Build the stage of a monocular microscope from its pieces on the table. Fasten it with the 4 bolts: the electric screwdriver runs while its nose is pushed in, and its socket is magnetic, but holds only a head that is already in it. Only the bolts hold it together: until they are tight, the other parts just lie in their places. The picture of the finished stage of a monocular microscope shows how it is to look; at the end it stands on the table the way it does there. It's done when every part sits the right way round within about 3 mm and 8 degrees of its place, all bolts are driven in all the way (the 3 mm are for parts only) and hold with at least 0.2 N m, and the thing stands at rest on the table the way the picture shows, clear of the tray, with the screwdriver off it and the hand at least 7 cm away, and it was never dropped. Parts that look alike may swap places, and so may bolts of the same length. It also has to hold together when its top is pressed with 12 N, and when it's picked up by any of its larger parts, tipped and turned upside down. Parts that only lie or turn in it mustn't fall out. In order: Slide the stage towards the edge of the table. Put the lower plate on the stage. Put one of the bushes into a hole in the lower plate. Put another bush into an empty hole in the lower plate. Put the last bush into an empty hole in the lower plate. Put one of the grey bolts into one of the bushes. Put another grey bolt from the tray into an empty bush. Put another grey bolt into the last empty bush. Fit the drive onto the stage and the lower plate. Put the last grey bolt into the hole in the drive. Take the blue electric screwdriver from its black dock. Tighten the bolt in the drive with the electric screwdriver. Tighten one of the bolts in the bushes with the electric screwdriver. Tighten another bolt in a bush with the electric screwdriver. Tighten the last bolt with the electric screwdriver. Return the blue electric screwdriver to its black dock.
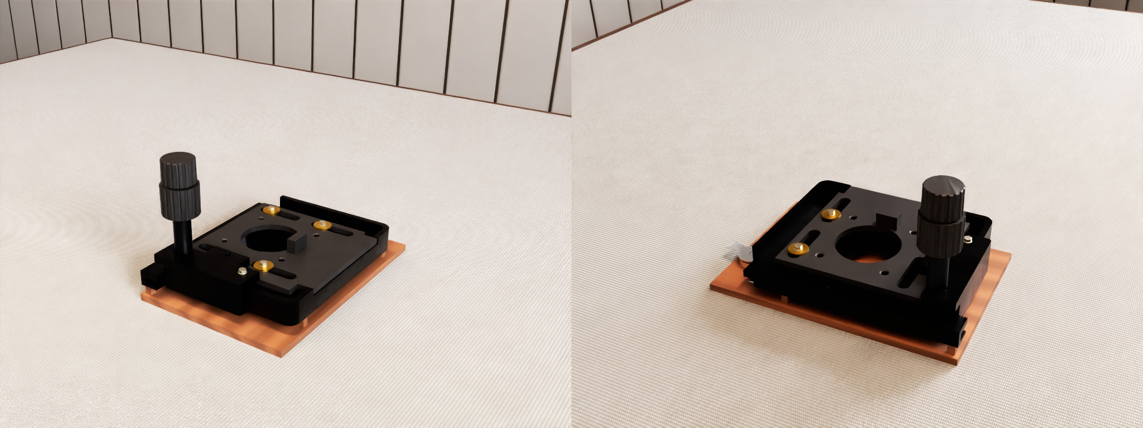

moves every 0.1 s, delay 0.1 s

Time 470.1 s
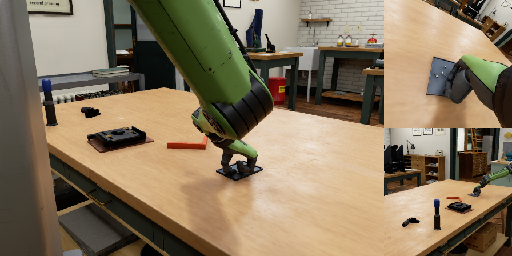C517 R534605456495599513594500533000t518537605i519557606m506543570r490540562e518534371

R501500501t500502500i500499500m500500497r500500497
Rt500502500i500498500m500500497r500500497
R500500500t500502500m500500497
Rt500502499i500498500m500500497r500501498
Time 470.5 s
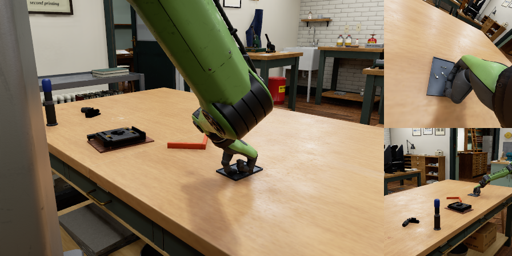C517 R534605456495599513594500533000t518539605i519555606m506543566r490540558e518534371

Rt500502499i500498500m500501498r500501498
Rt500502500m500501498
Rt500502500i500498500r500501499
Rm500501499
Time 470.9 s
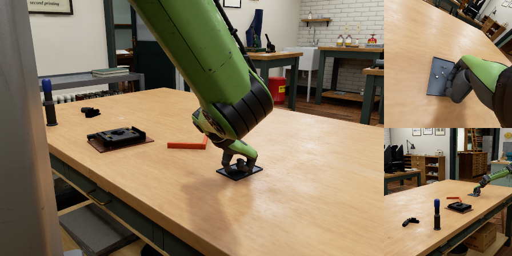C517 R534605456495599513594500533000t518540605i519554606m506544563r490542557e518534371

Rt500502499r499501499
Rt500503499i500498499r499501499
hold
hold
hold
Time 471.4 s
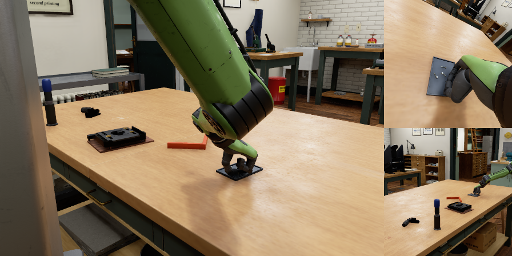C517 R534605456495599513594500533000t518541605i519554606m506545563r489543556e518534371

Ri500497499
hold
hold
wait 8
R500499500t500502500i500498500m500500501r500500501
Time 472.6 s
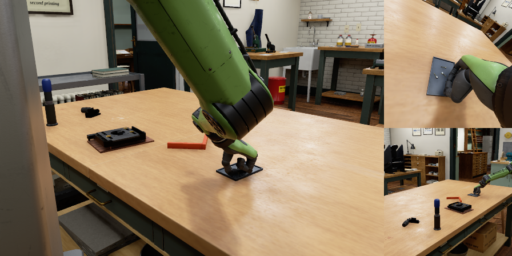C517 R534605456495599513594500533000t518540605i519554607m506545563r489543556e519534371

R500497500t500501500i500499500m500500502r500500502
R500495500m500499503r501499503
R500495500500500499500m500499503r501499503
R500496500m500499503r500499503
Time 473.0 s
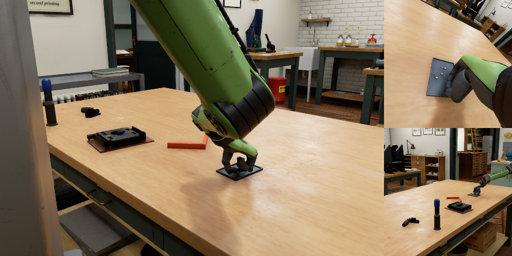C517 R534604456496599513594499533000t518540606i519554607m506544566r490542558e519534371

Rm500500503r500499503
R500500500m500500503
hold
Rm500500502r500500501
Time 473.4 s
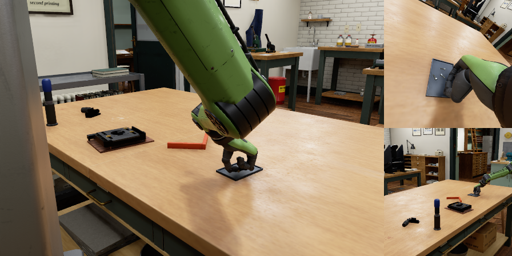C517 R534603456496599513594499533000t518540606i519554607m506543569r490541561e519533371

Rr500500501
hold
Rm500500501r500500501
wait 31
Ri500499500
hold
hold
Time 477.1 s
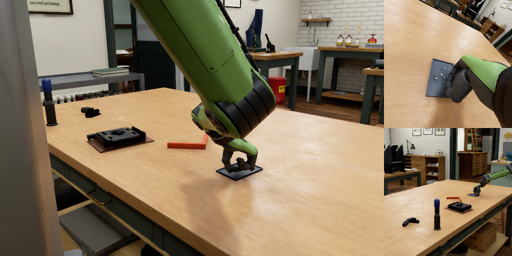C517 R534603456496599513594499533000t518540606i519554607m506543570r490541563e519533371

hold
hold
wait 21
Rt500500501
hold
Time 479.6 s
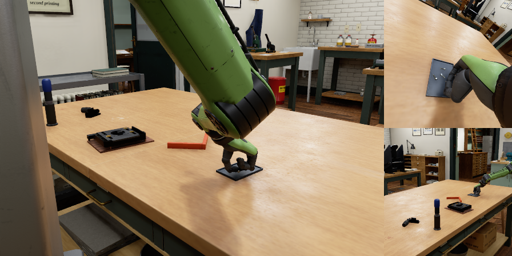C517 R534603456496599513594499533000t518540606i519554608m506543570r490541563e519533371

hold
hold
Rt500501499
hold
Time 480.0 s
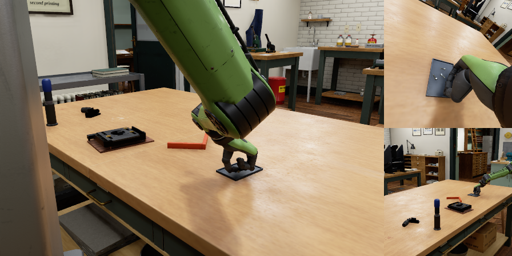C517 R534603456496599513594499533000t518540606i519554608m506543570r490541563e519533371

hold
hold
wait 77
R500499500500501500500
R500497500
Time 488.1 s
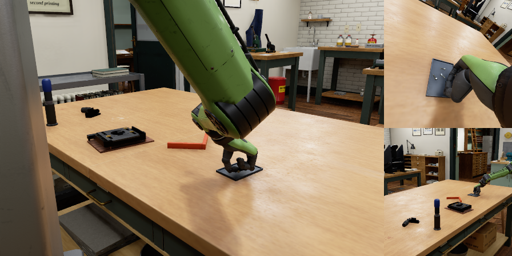C517 R534603456496599513594499533000t518540606i519554608m506543570r490541563e519533371

R500493500501502500500
R500490499501504499500
R500487499500508499500
R499484501500512500500
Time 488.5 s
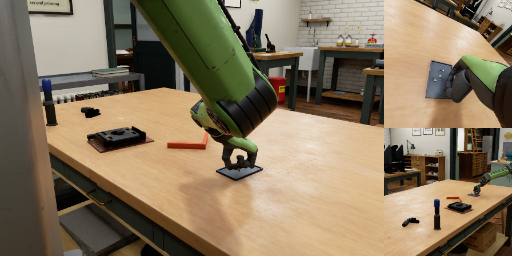C517 R534600456498599514596498529000t518540606i519554608m506543570r490541563e520533371

R499481502500514500500
R499480501500515500500
R500482499499513499500
R500486499500511500500
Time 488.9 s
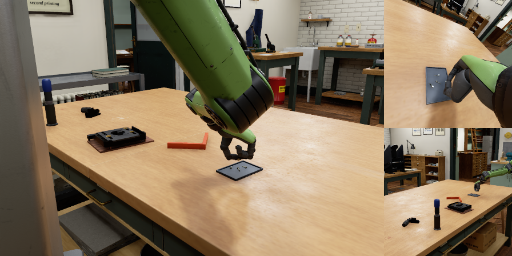C517 R534592456501599514600498508000t518540606i519554608m506543570r490541563e519532375

R500490499500507500500
R500493500500504500500
R500496500499502500500
hold
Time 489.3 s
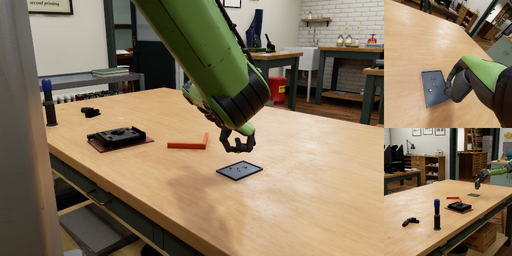C517 R534588456502599514600498499000t518540606i519554608m506543570r490541563e518531377

R500500500500500500500
hold
hold
hold
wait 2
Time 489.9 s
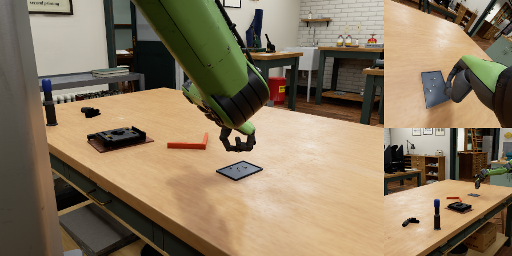C517 R534588456503599514600498499000t518540606i519554608m506543570r490541563e518531377

hold
B502500501
R498500501 B508500506
R494499504500499501500 B517500514
R488499508500497502500 B527501523
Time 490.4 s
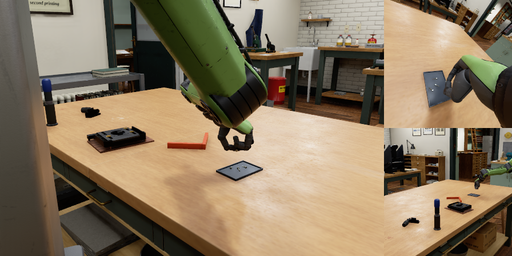C517 R530588461501599514600498501000t518540606i519554608m506543570r490541563e516531382

R484499511500496502500 B536501530
R484499510499496502500 B544501536
R486499507499497502500 B551502542
R487498507500497502500 B558503548
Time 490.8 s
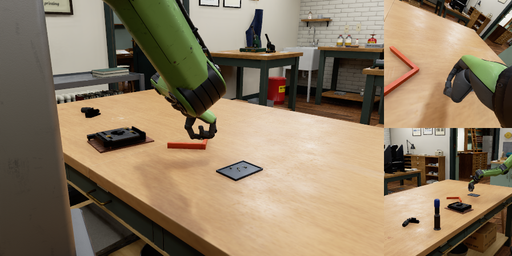C517 R500587489496599513599502517000t518540606i519554608m506543570r490541563e498532407

R487498507500497502500 B563503551
R489499505500497501500 B567503553
R492500503500498501500 B569504557
R493499501500498501500 B570504558
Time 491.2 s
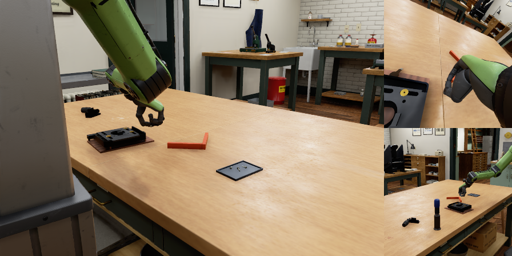C517 R454587523491599512593504536000t518540606i519554608m506543570r490541563e468533441

R494499500 B570504557
R499499499500500500500 B569504554
B566503553
R504500499500501499500 B562503549
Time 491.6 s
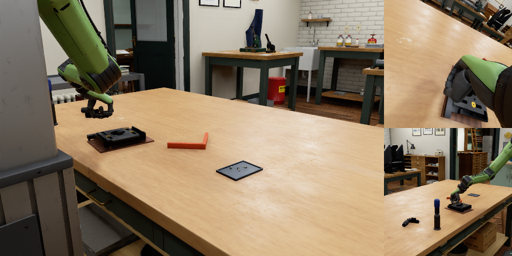C517 R405587549489599510585505552000t518540606i519554608m506543570r490541563e433533470

R507500498 B556503545
R508500498501502499500 B549502540
R511500498501503499500 B541502532
R514500498501503499500 B532501526
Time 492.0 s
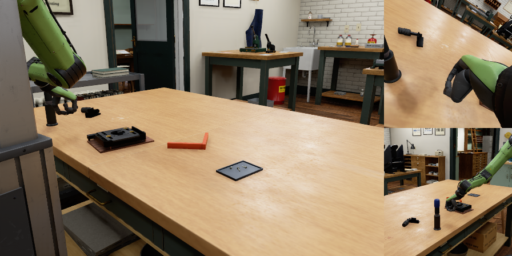C517 R371587562490599509580503560000t518540606i519554608m506543570r490541563e406533488

R515500499502503499500 B523501518
R517500499502504499500 B514501511
R517501500501504498500
R516501500501503498500
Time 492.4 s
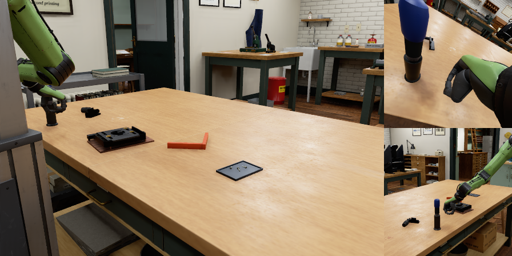C517 R366588566493599511581499558000t518540606i519554608m506543570r490541563e400532492

R512501499501502499500
R506500500
R501500501500501500500
hold
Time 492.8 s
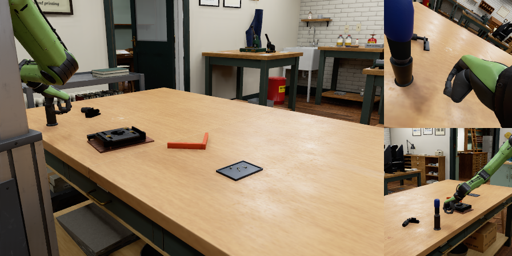C517 R369588566494599512582498557000t518540606i519554608m506543570r490541563e402531492

hold
R501500499500500500500
R501500500
R501500500
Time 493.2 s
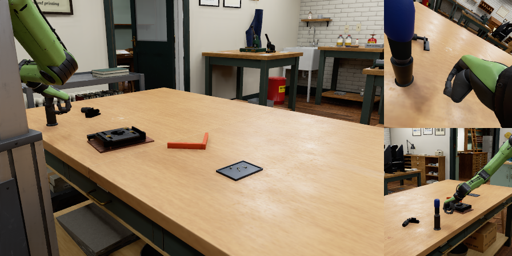C517 R369588566494599512583498556000t518540606i519554608m506543570r490541563e402531492

R500500500 B500500500
hold
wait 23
R501500499499500499500
R506501499498501497500
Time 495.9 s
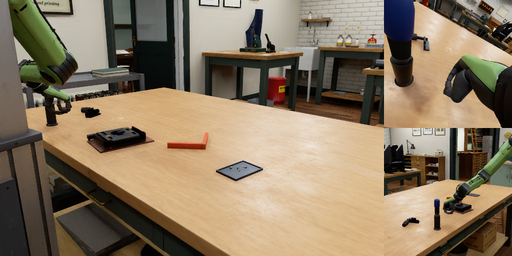C517 R369589566494599512583498556000t518540606i519554608m506543570r490541563e402531492

R513502499495502494500
R521504498492503491500
R526505496489503489500
R530506494488503488500
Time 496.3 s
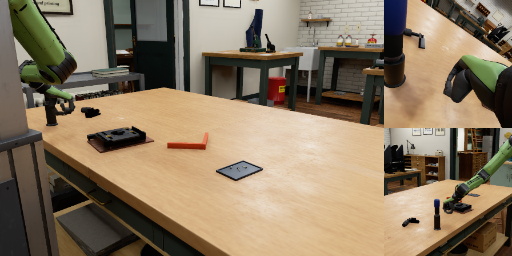C517 R378590564507600501584494554000t518540606i519554608m506543570r490541563e401530494

R531506493487503488500
R532505492487504489500
R533503492487504489500
R533501491486504490500
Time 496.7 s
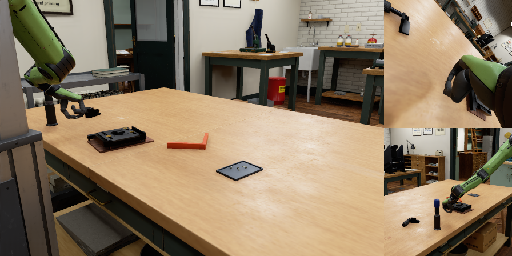C517 R392592561522596481585490551000t518540606i519554608m506543570r490541563e399529497

R533499490486504490500
R534497489486504491500
R536495489486505491500
R537493488486505491500
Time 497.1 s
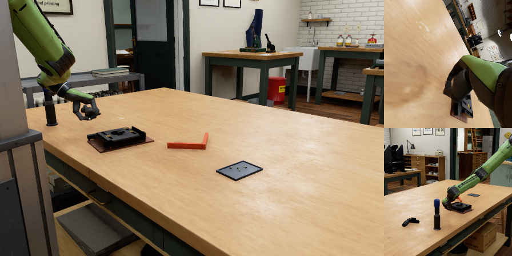C517 R405591556532587463587489548000t518540606i519554608m506543570r490541563e398526500

R537491487486505492500
R538491485486506492500
R540490483485506492500
R540491481485506493500
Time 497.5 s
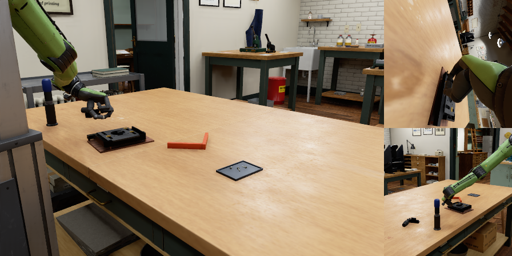C517 R424587549538571441590488543000t518540606i519554608m506543570r490541563e400523502

R539494477485506493500
R539499473485505494500
R537504471486504495500
R534511468487503496500
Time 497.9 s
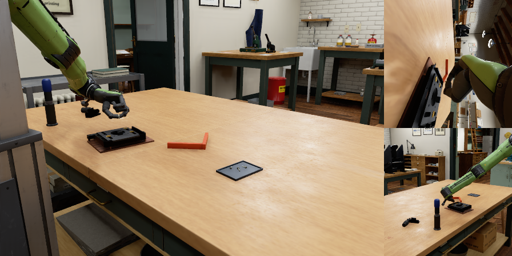C517 R438585539538555426592489539000t518541606i519554608m506543570r490541563e403522502

R528516469490501497500
R515514481494496499500
R504509494498493499500
R500506499500493500500
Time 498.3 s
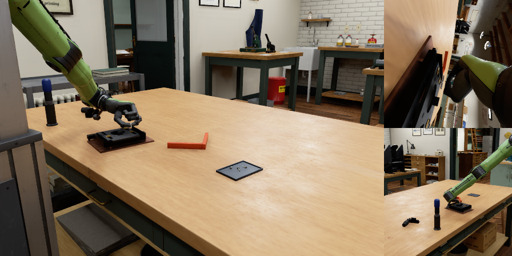C517 R448590529541544420591491541000t518541606i519554608m506543570r490541563e406525498

R500504500500495500500
R499501500
hold
hold
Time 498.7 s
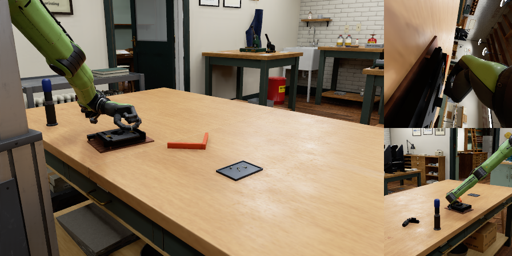C517 R448591529546544423588491547000t518541606i519554608m506543570r490541563e408526496

hold
hold
hold
hold
hold
hold
hold
hold
hold
hold
hold
hold
hold
hold
hold
hold
R500500500
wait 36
R500502500501497500500
R499504501501494500500
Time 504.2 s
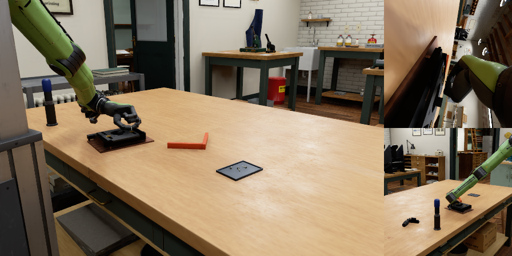C517 R448592529548545424587490549000t518541606i519554608m506543570r490541563e408526496

R499503500
R499501500500498500500
hold
R500500500
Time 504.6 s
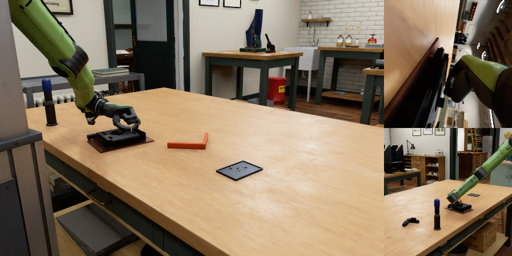C517 R448592529550545426585490552000t518541606i519554608m506543570r490541563e410527494

hold
hold
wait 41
R500500500500499500500
R500501500500498501500
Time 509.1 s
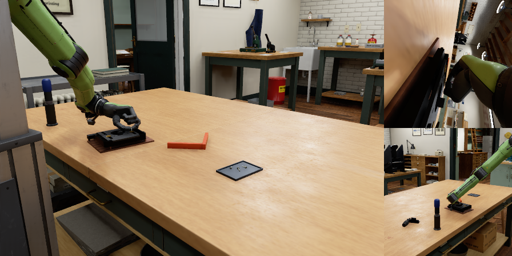C517 R448592529550545426585490552000t518541606i519554608m506543570r490541563e410527494

hold
R500501499500499500500
R500501499
R501501499
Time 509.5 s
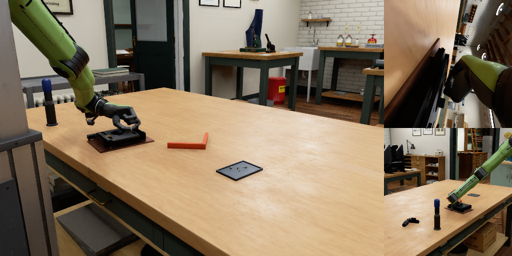C517 R448593529552545427584491554000t518541606i519554608m506543570r490541563e411528493

hold
R500501500
hold
hold
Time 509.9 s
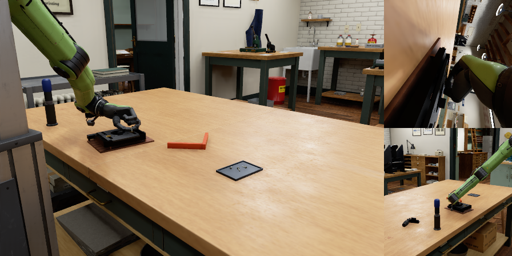C517 R448593529551545427584491554000t518540606i519554608m506543570r490541563e411528493

hold
hold
hold
hold
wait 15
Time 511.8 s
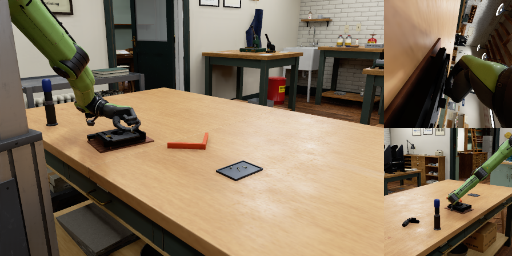C517 R448593529551545427584491554000t518541606i519554608m506543570r490541563e411528493

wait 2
Rt500499500i500501500
Rt500498500i500502500
hold
Ri500502500
hold
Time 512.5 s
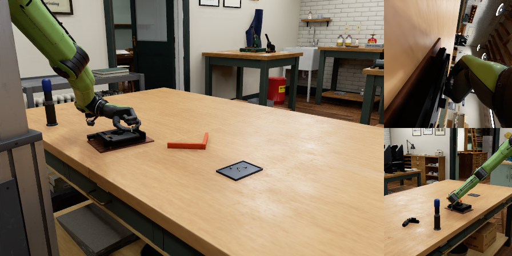C517 R448593529551545427584491554000t518539606i519556608m506543571r490541563e411528493

hold
hold
hold
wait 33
R500500499500501500500
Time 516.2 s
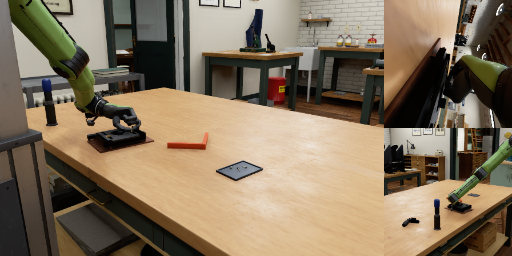C517 R448593529551545427584491554000t518539606i519556608m506543571r490541563e411528493

R500499500500502500500
R500499500500502500500t500497500i499503500
R500499500500502500500m500500501r500500501
Rt500493501i499506500m500500502r500499502
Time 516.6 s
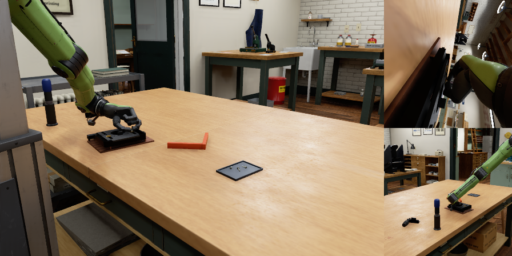C517 R448593529549545426585491551000t518537606i518558608m506543571r490541563e410527494

R500499500500501500500m500500502r500499502
Rm500500502r500500502
R499499500500499500500m500500502
R498499501500498500500r500500501
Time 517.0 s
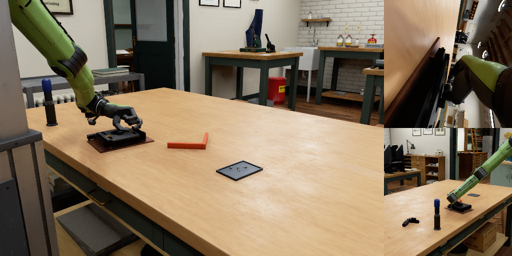C517 R448593529549545426586491551007t518531607i518563608m507543573r490541565e409527494

R498498502500497500500
R498497503500499500500
R498494503500503500500
R498492504500508500500
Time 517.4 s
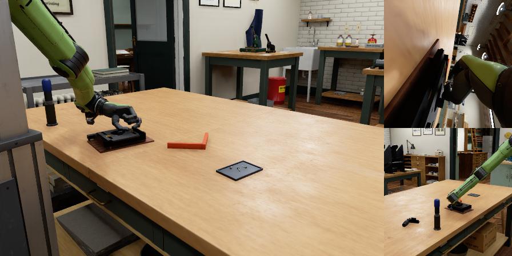C517 R447591530548545425586491550007t518531607i518563608m507543574r490540566e410527495

R499489503500512500500
R500490501500512500500
R500494499500507500500
hold
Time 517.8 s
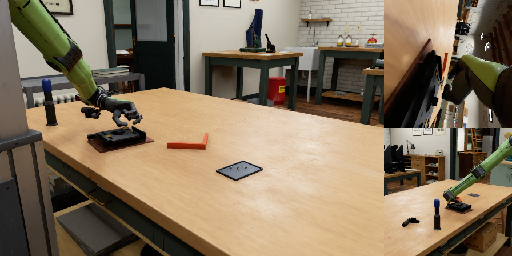C517 R447588531538545419592491538007t518531607i518563608m507543574r490540566e403523501

hold
hold
hold
hold
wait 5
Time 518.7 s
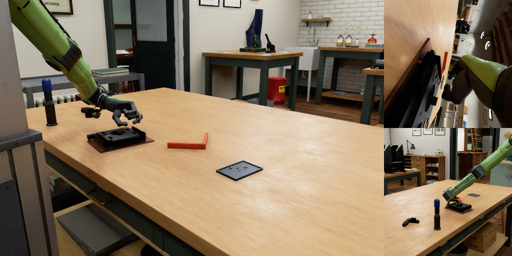C517 R447588530538545419592491538007t518531607i518563608m507543574r490540566e403523501

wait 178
Rt500502500i500498500
R500497501500501500500t500502499i500499499m500500499
R500494501500503500500r500500499
R501492501500506500500m500500498r500500498
R501490500500507500500
R501491500500506500500
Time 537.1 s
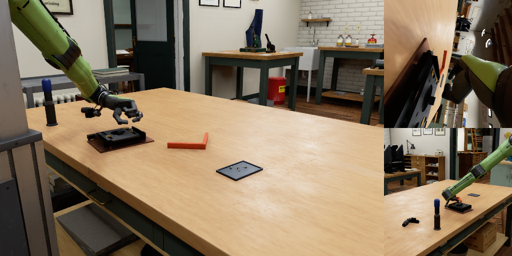C517 R447585531533545417594491533004t518533606i518562607m507543573r490540565e401520504

R500493499500504500500m500500499r500500499
R500496499500503500500
hold
R500499500
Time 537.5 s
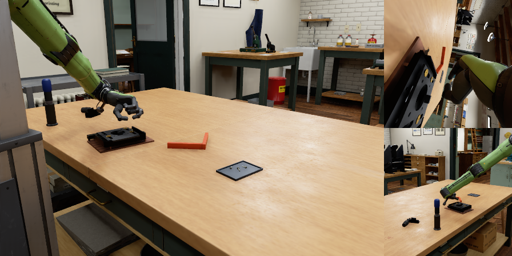C517 R447583530528545415596491527004t518533606i518562607m507543571r490540563e400519506

hold
hold
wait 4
R501500499 B495500496
R504500498500501500500 B485500490
